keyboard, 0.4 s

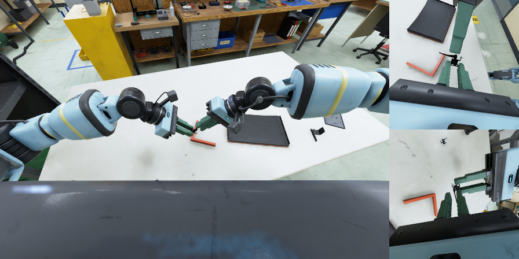R 23 379 269, -69 72 0, -72 -69 -1, 13. L -19 398 263, 74 67 0, 0 0 -100, 17. Base. Head 0 56. Camera 1362, 0 83 56, 100 0 0

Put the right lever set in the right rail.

R> a8 f9 L> x3
